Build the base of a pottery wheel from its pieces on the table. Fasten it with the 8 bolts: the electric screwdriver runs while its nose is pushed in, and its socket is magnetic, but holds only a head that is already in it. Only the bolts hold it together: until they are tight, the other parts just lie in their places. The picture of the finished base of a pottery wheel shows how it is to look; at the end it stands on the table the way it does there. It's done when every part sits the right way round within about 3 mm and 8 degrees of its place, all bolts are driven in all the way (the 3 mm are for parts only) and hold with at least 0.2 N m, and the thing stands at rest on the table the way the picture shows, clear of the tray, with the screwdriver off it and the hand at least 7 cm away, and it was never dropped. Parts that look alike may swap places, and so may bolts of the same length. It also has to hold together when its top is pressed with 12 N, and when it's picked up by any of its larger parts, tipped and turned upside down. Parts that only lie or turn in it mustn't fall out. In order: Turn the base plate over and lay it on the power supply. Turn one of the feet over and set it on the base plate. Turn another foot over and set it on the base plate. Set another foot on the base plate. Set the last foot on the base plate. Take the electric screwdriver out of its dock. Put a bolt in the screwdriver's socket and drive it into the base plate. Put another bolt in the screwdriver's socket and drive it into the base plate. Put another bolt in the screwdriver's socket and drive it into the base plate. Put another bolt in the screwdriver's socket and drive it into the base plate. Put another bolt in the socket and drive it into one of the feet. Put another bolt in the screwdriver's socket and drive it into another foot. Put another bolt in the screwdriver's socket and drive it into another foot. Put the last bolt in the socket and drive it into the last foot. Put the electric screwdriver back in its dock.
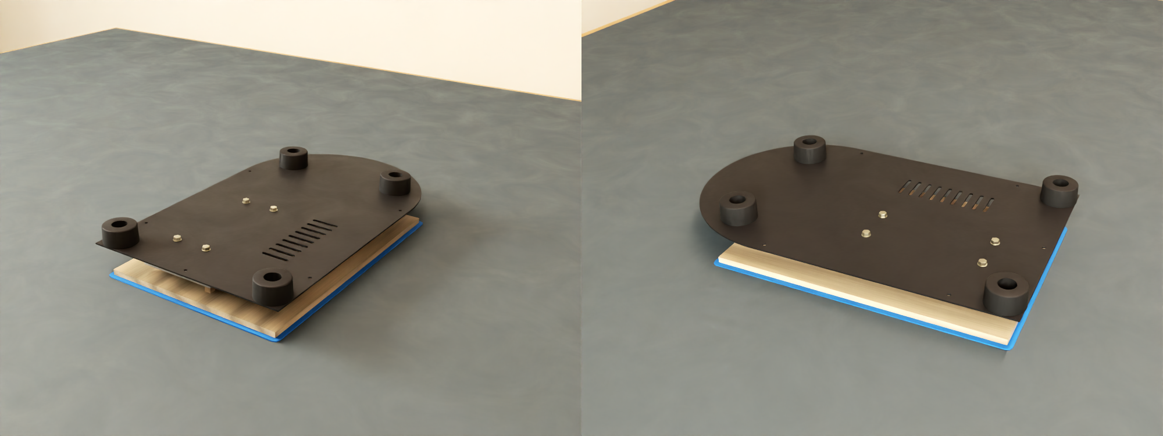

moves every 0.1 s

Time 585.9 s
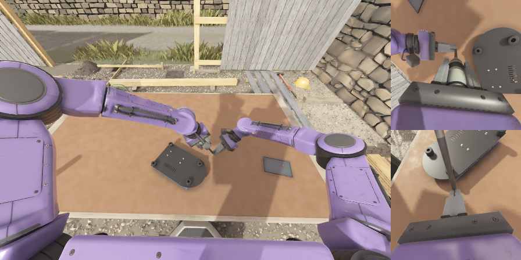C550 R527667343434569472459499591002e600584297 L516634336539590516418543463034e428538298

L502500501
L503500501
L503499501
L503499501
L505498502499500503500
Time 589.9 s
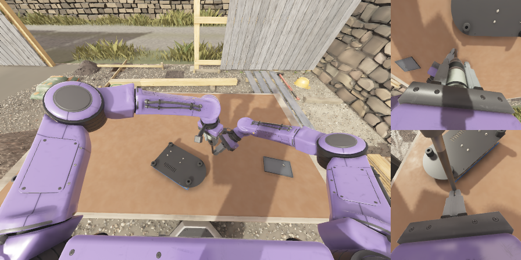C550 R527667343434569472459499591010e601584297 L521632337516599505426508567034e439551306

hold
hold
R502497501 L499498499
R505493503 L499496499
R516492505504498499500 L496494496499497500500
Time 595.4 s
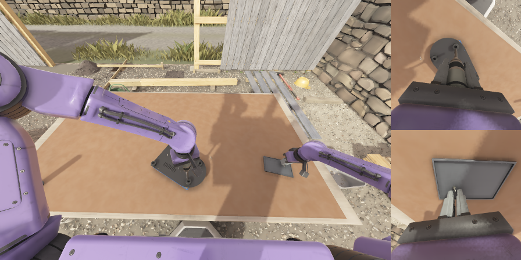C550 R628681336500598519400500500010e633579255 L495635307501600499406501467034e429528290

R500505500
R500504500
R500503500
hold
hold
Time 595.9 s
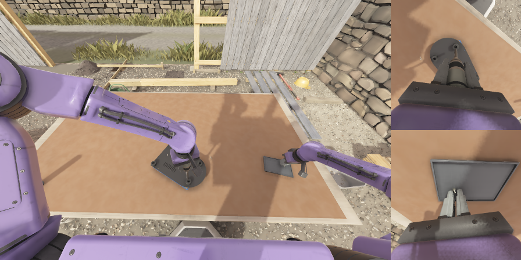C550 R628683336500598519400500501010e633579257 L495635307501600499406501467034e429528290

R500500500500500500490
hold
hold
hold
hold
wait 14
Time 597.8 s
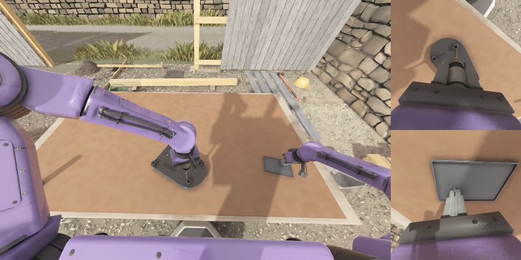C550 R628683336500598519400500501002e633579257 L495635307501600499406501467034e430528290

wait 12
L500500499
L501501498
L502503497
L503504497
L502505497
L501506498
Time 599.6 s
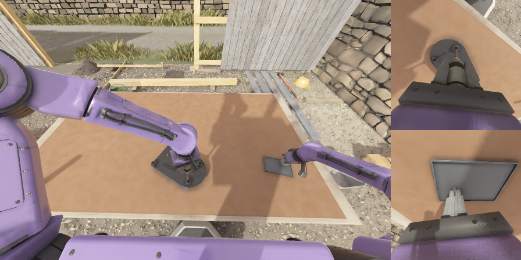C550 R628683336500598519400500501002e633579257 L496637306501600499406501467034e431528291

L500506499
L500505499
L500504499
L500504499
L500504500
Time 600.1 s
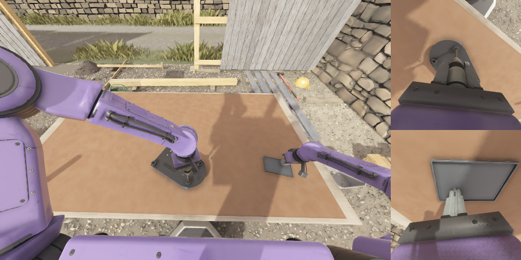C550 R628683336500598519400500501002e633579257 L496639306501600499406501467034e432529292

L500503500
L500503500
L500503500
L500504500
L500505500
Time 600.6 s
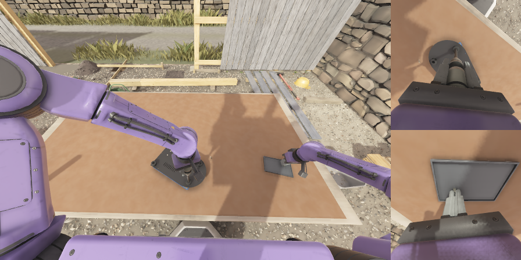C550 R628683336500598519400500501002e633579257 L496641306501600499406501467034e433529292

L500505499
L499504499
hold
hold
L500500500
hold
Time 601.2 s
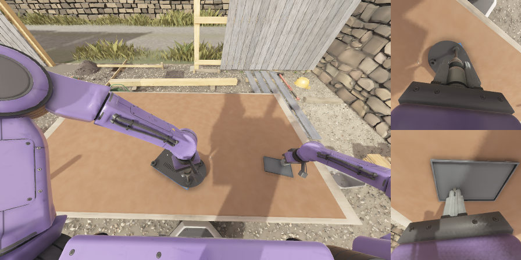C550 R628683336500598519400500501002e633579257 L495643306501600499406501467034e434530293

hold
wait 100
R499497500 L500497500
R498492500500500501500 L500492500
R489486502498503504500 L500486500
R474482505494508511500 L500481500
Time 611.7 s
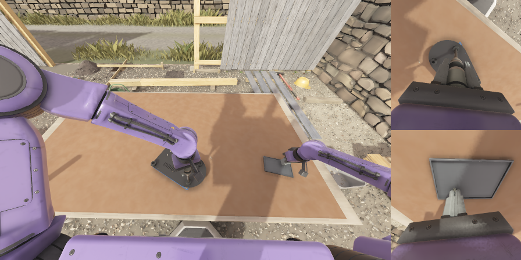C550 R626680336498598518400497502002e633578256 L495641306501600499406501467034e433529292

R458480508490514517500e495497516 L501475504502499498500
R445481510486517521500 L504469513505498494500e481489489
R437483509484519522500e489498528 L511467525508496489500
R433485507483519521500 L520468538510496484500e480497496
R431488504482518520500e486502529 L528476546510496482500
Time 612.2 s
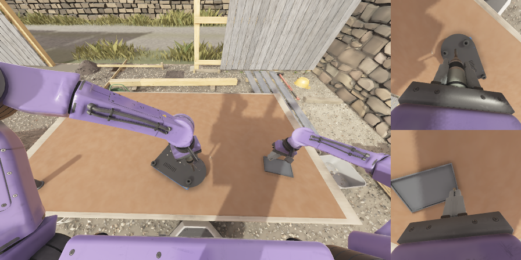C550 R602673340473596502408474530002e630577265 L500629315514599509408516464034e427526288

R430489503481518519500 L535484551509496480500e493512513
R430493502480517518500e482506530 L535496549507497481500
R429494503480517516500 L531505546505498481500e499524523
R430495503479516515500e479511530 L524513536503498485500
R430494503479516514500 L516514522502499490500e505515517
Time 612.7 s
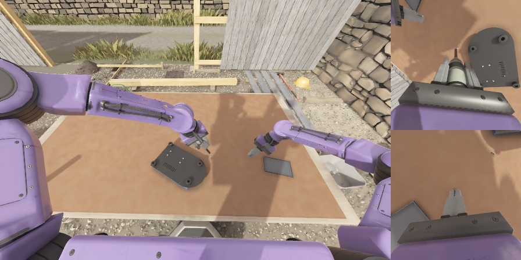C550 R573669341450585485427467559002e622576278 L513628333537591517417541462034e424534294

R431497501478516514500e476515528 L510514510
R431496500478516513500 L506506503e506501506
R432499499477515512500e472520525
R432498501476514512500
R434499501475514511500
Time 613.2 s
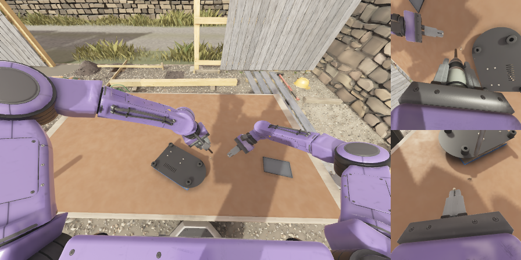C550 R544670342431567472447480582002e610585290 L514633335539590518418543463034e426538298

R438497502475513510500
R448496503479511508500
R462497502484507506500
R477498501490505504500
R489499500
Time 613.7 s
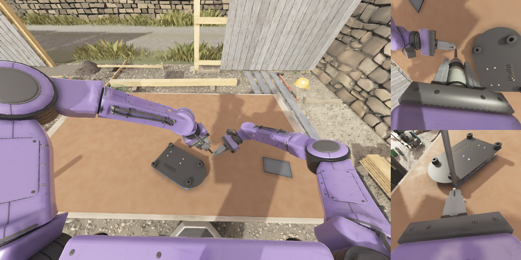C550 R527668342422552466459498591002e598592297 L515633335539590518418543463034e427538298

hold
hold
hold
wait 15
L501500500
L502502500
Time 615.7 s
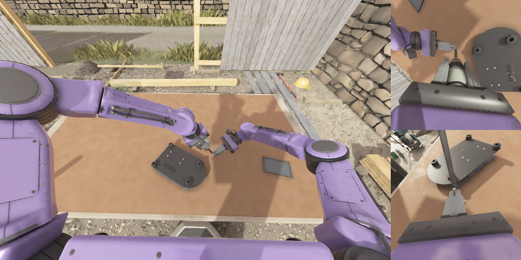C550 R526669342421551466460498591002e598592297 L515633335539590518418543463034e427538298

L503503500
L503504500
L502503500
L502503500
L502503500
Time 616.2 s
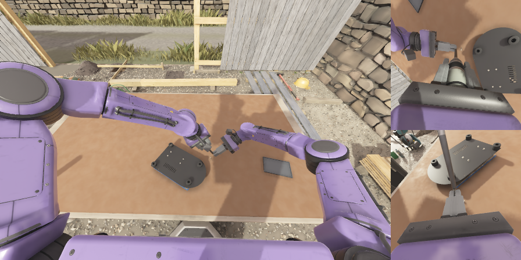C550 R526669342421551466460498591002e598592297 L516635335539590518418543463034e428539299

L502504501
R500499500 L500499500
hold
hold
hold
hold
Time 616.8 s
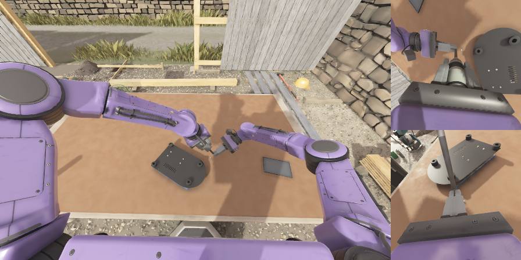C550 R526668342421551466460498591002e598592297 L516635336540590518418543463034e429539299

hold
hold
hold
L499499499
hold
hold
hold
L500499500
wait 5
L500500500
L500501500
L501501500
L502500501
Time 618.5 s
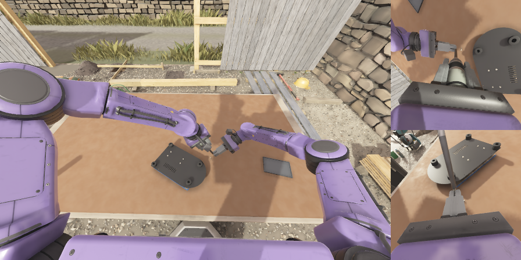C550 R526669342421552466460498591002e598592297 L516635336539590517418543463034e429539299

hold
L503499501
L503499501
L503499501
L505498503499500503500
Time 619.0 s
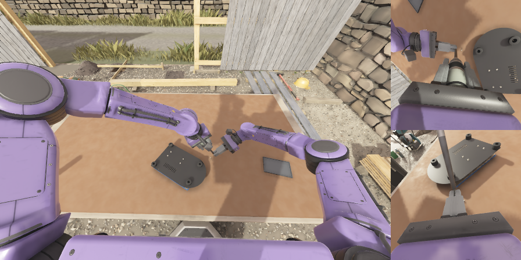C550 R527669343421552466460498591002e598592297 L517635336539591517417542463034e430539299

L508496505497500506500
L512495506496500510500
L515496507495499513500
L516496507495499514500
L515497506496501513500
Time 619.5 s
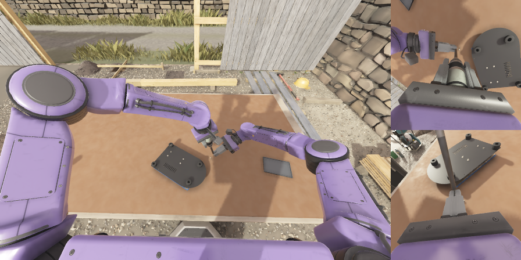C550 R526669342421552466460498591002e598592297 L521633338524596510412526460034e439541301

L511499504500513510500
L506500502504528507500e506514507
L502501500508546505500
L500501500510558504500
L500500500510563504500e486522510
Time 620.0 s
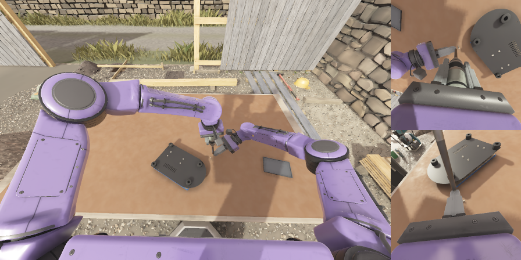C550 R526669342421552466460498591000e598592297 L523633338516598507401516502034e443546303

L500500500509561504500
L501500500508550503500
L500500500506536501500
L500499500504521500500
L500499500
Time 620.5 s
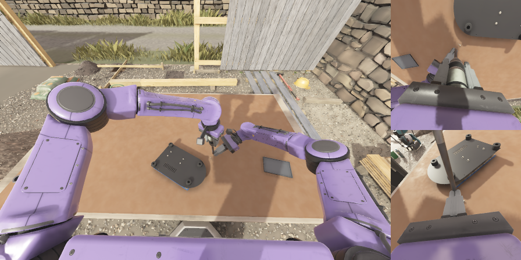C550 R526668343421551466460498591001e598592297 L521634337516599506424508564034e440552306

hold
L501499500500501500500
hold
hold
hold
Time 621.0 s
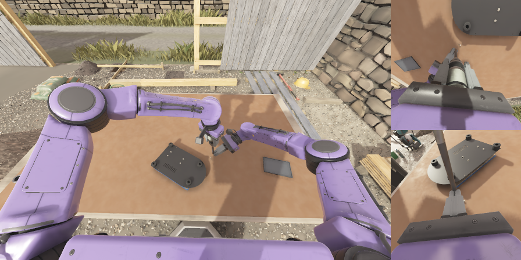C550 R526668342421551466460498591002e598592297 L521634337515599506426508567034e440552306

hold
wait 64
R499500499500500500514
R499500499500500500508
hold
hold
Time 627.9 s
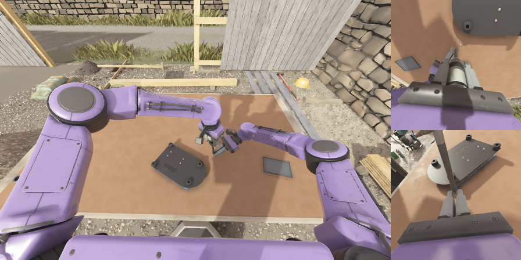C550 R526668342421551466460498591010e598592297 L522634338516599506426508567034e440552306

hold
R504498501 L499497499
R508495503501500500500 L499495499
R510495504508495499500 L495492495499496500500e494497499
R509497504518488498500 L490491490497490501500
R507500503528481497500 L481492480494480502500
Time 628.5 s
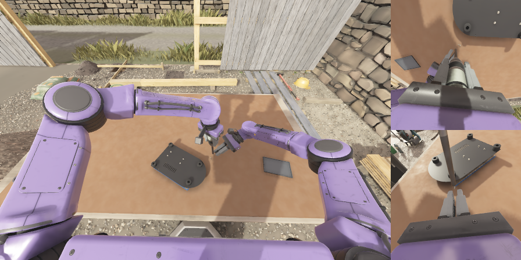C550 R529667343423554466455492589010e599591297 L520632336516599506423509563034e438551306

R505502502535475496500 L471495470492470504500
R503504502539472496500 L464497461491463505500e482470485
R502504502540469496500 L460499456491459506500
R502504502539467496500e509488496 L458502453493457506500
R503503502538465495500 L457505451495456506500
